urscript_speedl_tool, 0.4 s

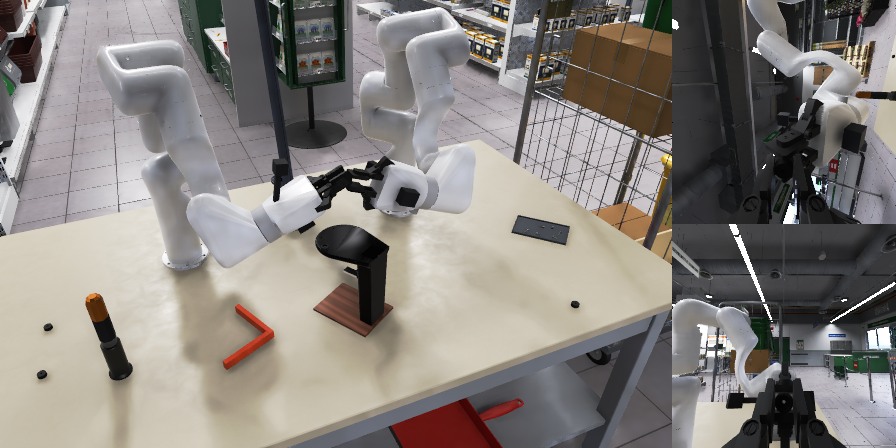R -12 490 895, 86 -39 33, 36 0 -93, 18. L 31 501 910, -87 -37 -33, -35 93 -13, 18. Camera 856, -1 55 83, 100 3 0

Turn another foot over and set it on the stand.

speedl(in_tool([0.000, 0.000, 0.000, 0.00, 0.00, 0.00]), a=5) # right
rq_move(221) # right
speedl(in_tool([0.000, 0.000, 0.000, 0.00, 0.00, 0.00]), a=5) # left
rq_move(175) # left
